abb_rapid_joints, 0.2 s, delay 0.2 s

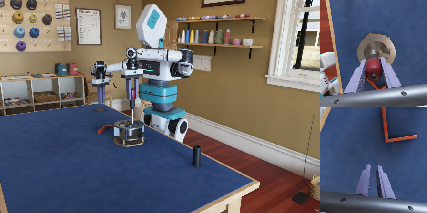R joints 70 54 -64 120 -95 104 -37, 389 -230 168, 0 1 -100, 98 18 0, 17. L joints 114 36 -100 96 110 -92 141, 462 162 277, 0 0 -100, 99 -12 0, 37. Torso joints 349. Base. Camera 1505 1232 622, -75 -61 -26, -64 77 3
T_ROB_R: MoveAbsJ [70.4,54.0,-64.1,120.0,-95.0,103.9,-37.4], vmax, fine, tool0;
T_ROB_R: g_MoveTo 16.6;
T_ROB_L: MoveAbsJ [114.1,35.9,-100.2,95.8,109.7,-92.4,141.5], vmax, fine, tool0;
T_ROB_L: g_MoveTo 36.9;
Set_torso [348.9];
Set_base [0.0,0.0,0.0];

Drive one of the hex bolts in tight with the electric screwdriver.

T_ROB_R: MoveAbsJ [70.4,53.9,-64.1,119.8,-95.0,103.9,-37.4], vmax, fine, tool0;
T_ROB_L: MoveAbsJ [113.3,36.1,-100.5,96.3,109.2,-91.5,141.6], vmax, fine, tool0;
T_ROB_L: g_MoveTo 0.0;
